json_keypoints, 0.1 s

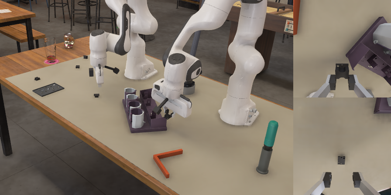R 417 -278 86, 0 1 -100, 57 82 1, 40. L 431 235 123, -10 -13 -99, 4 -99 13, 22. Camera 1479 1068 888, -65 -61 -46, -70 72 4
{"right": {"points": [416.7, -279.1, 205.7, 399.6, -303.0, 85.5, 433.9, -253.3, 85.9]}, "left": {"points": [443.8, 251.5, 241.3, 432.1, 214.4, 125.8, 430.4, 256.4, 120.3]}}

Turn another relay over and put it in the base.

{"right": {"points": [418.7, -284.0, 202.7, 401.9, -308.3, 82.5, 436.4, -258.8, 82.8]}, "left": {"points": [417.5, 209.8, 237.6, 401.9, 173.6, 123.0, 405.4, 207.4, 117.0]}}
